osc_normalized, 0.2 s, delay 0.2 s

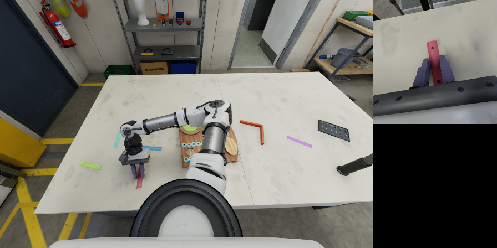R 447 216 16, -61 -7 -79, -12 99 0, 21. Base. Head 0 52. Camera 245 0 660, 62 0 -79, 0 -100 0

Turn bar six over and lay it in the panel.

[0.000, -0.006, 0.102, 0.000, 0.000, 0.000, 0.72, 0.000, 0.000, 0.000, 0.000, 0.000]
